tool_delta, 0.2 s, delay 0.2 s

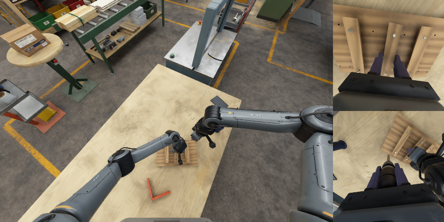R 188 712 167, -1 100 1, -75 0 -66, 35. L 75 895 99, -2 100 -1, -100 -1 7, 33. Base. Head 0 64. Camera 931, 0 90 44, 100 0 0

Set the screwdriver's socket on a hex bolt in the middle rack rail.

R500500499500500500490 L499499500500500500494 B500500500 E501500
